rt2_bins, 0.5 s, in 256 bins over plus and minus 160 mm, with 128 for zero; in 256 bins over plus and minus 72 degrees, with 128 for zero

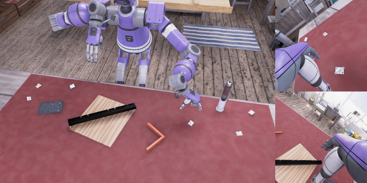R 501 -58 401, 0 0 -100, 100 0 0, 96, tips 15 -12 123, 21 106 124, 4 106 125, -13 107 122. L 512 471 94, 0 0 -100, 7 -100 0, 68, tips 15 11 124, 15 -101 125, 6 -43 75, -10 -40 66. Base. Camera 1419 339 1082, -70 -14 -70, -19 98 -1

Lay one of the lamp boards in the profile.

0 128 128 128 128 128 128 0 128 128 128 128 128 128 128 128 128 128 128 128 144 142 97 129 128 145 166 128 113 128 128 144 128 128 128 128 128 128 128 128 128 128
